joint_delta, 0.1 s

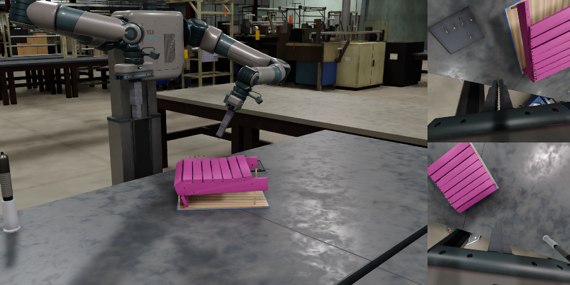R joints 116 64 -122 118 -84 77 40, 508 -380 312, 0 0 -100, 18 -98 0, 0. L joints 60 37 -78 115 86 -77 107, 437 59 164, -27 -36 -89, 58 -80 15, 6. Torso joints 811. Base. Camera 1765 -1172 582, -72 65 -24, 67 74 -1

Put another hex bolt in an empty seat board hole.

R500501500500500500500501 L540392453536365447630494 B500500500
